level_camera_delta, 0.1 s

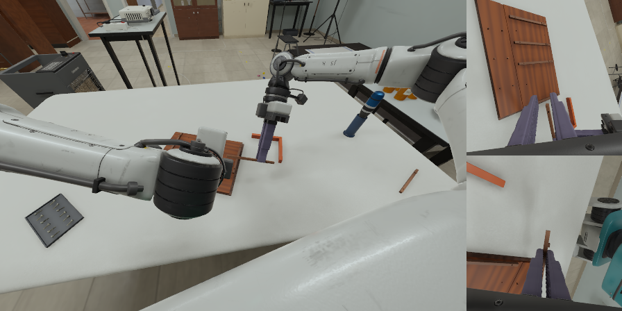R 87 380 309, -19 81 -55, 13 -54 -83, 6. L -46 327 270, 1 70 71, 20 -70 69, 22. Base. Head -20 50. Camera 488, 0 77 64, 100 0 0

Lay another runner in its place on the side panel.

R452495498492492511494 L506509502501503503501 B500500500
